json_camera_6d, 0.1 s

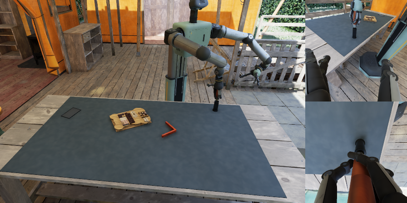R 567 -38 1691, 11 89 44, 6 -45 89, 25, tips 0 -13 143, 23 -11 142, 0 30 148, -23 -5 143. L 913 -212 1872, -77 61 -19, -52 -44 73, 126, tips 0 76 145, 23 -102 130, 0 -74 147, -23 -102 129. Base. Camera 987, 0 -86 -52
{"right": {"position": [0.567, -0.038, 1.691], "rotation": [-0.992, 0.066, 0.104, 0.064, -0.452, 0.890], "gripper": 0.025, "thumb": [0.000, -0.013, 0.143], "index": [0.023, -0.011, 0.142], "middle": [0.000, 0.030, 0.148], "ring": [-0.023, -0.005, 0.143]}, "left": {"position": [0.913, -0.212, 1.872], "rotation": [-0.361, -0.664, -0.655, -0.521, -0.439, 0.732], "gripper": 0.126, "thumb": [0.000, 0.076, 0.145], "index": [0.023, -0.102, 0.130], "middle": [0.000, -0.074, 0.147], "ring": [-0.023, -0.102, 0.129]}, "base": [0.000, 0.000, 0.000]}

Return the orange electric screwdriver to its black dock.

{"right": {"position": [0.567, -0.036, 1.692], "rotation": [-0.992, 0.067, 0.106, 0.064, -0.453, 0.889], "gripper": 0.010, "thumb": [0.000, 0.008, 0.132], "index": [0.023, -0.012, 0.141], "middle": [0.000, -0.003, 0.135], "ring": [-0.023, -0.009, 0.141]}, "left": {"position": [0.913, -0.212, 1.871], "rotation": [-0.361, -0.663, -0.655, -0.520, -0.440, 0.732], "gripper": 0.126, "thumb": [0.000, 0.076, 0.145], "index": [0.023, -0.103, 0.128], "middle": [0.000, -0.074, 0.147], "ring": [-0.023, -0.102, 0.129]}, "base": [0.000, 0.000, 0.000]}
